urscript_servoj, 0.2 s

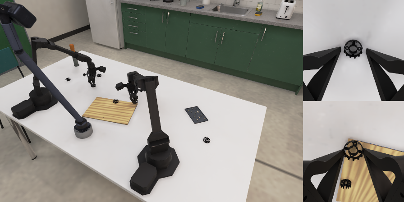R joints 50 29 84 0 67 -75, 365 -107 801, 0 1 -100, -83 -56 0, 37. L joints 26 15 112 0 53 -24, 397 306 781, 0 0 -100, 76 65 0, 51. Camera -491 -757 1633, 68 40 -62, 52 -86 0
servoj([0.8691, 0.5032, 1.4694, 0.0074, 1.1659, -1.3018]) # right
rq_move(111) # right
servoj([0.4514, 0.2541, 1.9539, 0.0017, 0.9327, -0.4122]) # left
rq_move(58) # left

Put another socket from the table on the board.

servoj([0.8751, 0.5116, 1.4848, 0.0052, 1.1401, -1.2980]) # right
rq_move(128) # right
servoj([0.4519, 0.2665, 1.9588, 0.0030, 0.9135, -0.4122]) # left
rq_move(56) # left
